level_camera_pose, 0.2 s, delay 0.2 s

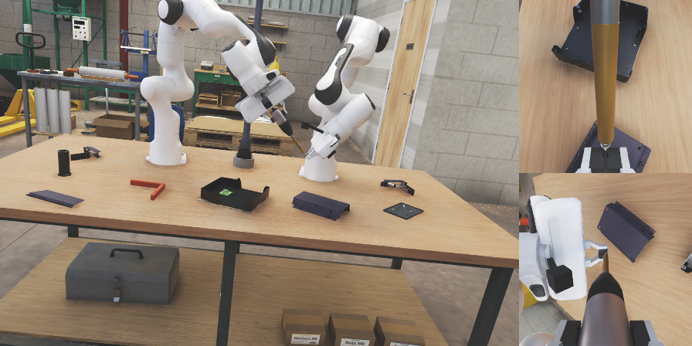R 85 200 1331, 66 75 -2, -75 66 1, 37. L 213 333 1329, -64 77 1, 2 0 100, 2. Camera 527, 3 30 95, 99 -10 0
R521550583566575498425566501037 L553583582436577501502500600002

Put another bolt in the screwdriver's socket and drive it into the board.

R521551583566575498425566501027 L553583582436577501502500600000
